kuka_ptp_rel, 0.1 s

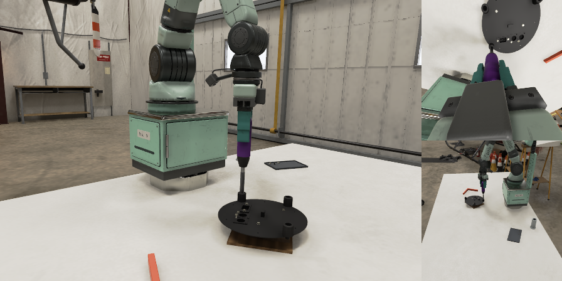R joints 11 19 13 139 -11 22 -25, 308 -28 965, 0 -1 -100, 61 -80 1, 33. Camera 806 -572 1091, -74 65 -19, 66 75 2

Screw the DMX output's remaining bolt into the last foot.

PTP_REL {A1 1.55, A2 -0.14, A3 0.21, A4 -1.30, A5 0.48, A6 1.43, A7 -1.89}
GRIP(0.0)
